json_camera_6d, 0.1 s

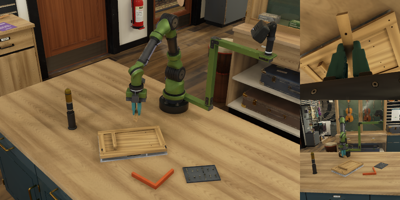R -65 59 1750, 0 86 51, 99 6 -10, 15. Camera 1051, 0 -87 -50
{"arm": {"position": [-0.065, 0.059, 1.750], "rotation": [0.119, -0.502, 0.857, 0.993, 0.064, -0.100], "gripper": 0.015}}

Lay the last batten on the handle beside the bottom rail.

{"arm": {"position": [-0.054, 0.077, 1.705], "rotation": [-0.029, -0.502, 0.864, 1.000, -0.012, 0.026], "gripper": 0.000}}
